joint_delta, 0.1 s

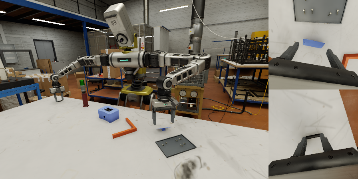R joints 84 97 -111 77 -83 64 -93, 267 -635 20, 0 -1 -100, -95 32 0, 42. L joints 75 80 -93 117 -100 76 73, 346 356 55, -1 0 -100, 57 -82 0, 88. Torso joints 366. Base. Camera 934 491 406, -86 -44 -28, -44 90 -5

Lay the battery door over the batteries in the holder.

R502503505503497506501490
